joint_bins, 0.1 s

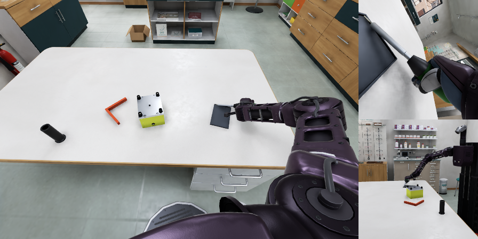R joints 63 61 -110 73 8 -51 102, 499 -520 784, 6 -45 -89, 82 -49 30, 0, tips 12 35 101, 18 37 104, 4 32 102, -10 38 102, -24 41 91. Torso joints 686. Base. Head -18 54. Camera 121 -26 1397, 56 -18 -81, -31 -95 0

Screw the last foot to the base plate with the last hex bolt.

133 127 125 125 147 131 117 0 128 128 128 128 128 128 128 128 128 128 128 128 128 128 128 128 128 128 128 128 128
